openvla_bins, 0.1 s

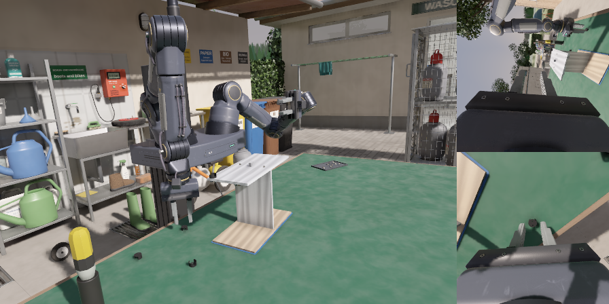R -140 208 921, 7 97 22, -98 11 -17, 32. L 202 -168 1106, -60 22 -77, 7 97 22, 32. Base. Camera 436, -7 -97 -23

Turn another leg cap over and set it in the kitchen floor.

128 131 129 129 129 128 74 128 128 128 128 128 128 74 128 128 128
